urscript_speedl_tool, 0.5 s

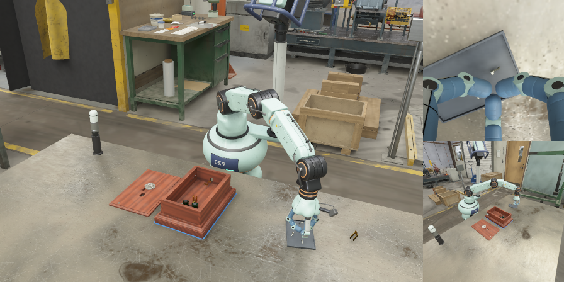R 327 868 1021, -1 100 -7, -88 -4 -48, 7, tips 0 -11 133, 10 6 133, -10 5 132. Base. Camera 907, 1 45 89, 100 -2 0

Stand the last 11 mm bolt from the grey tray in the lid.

speedl(in_tool([0.003, -0.006, 0.049, 0.00, 0.00, -0.02]), a=5)
rq_move(243)
set_thumb([0.000, 0.000, 0.000])
set_index([0.000, 0.000, 0.000])
set_middle([0.000, 0.000, 0.000])
set_base([0.000, 0.000, 0.000])
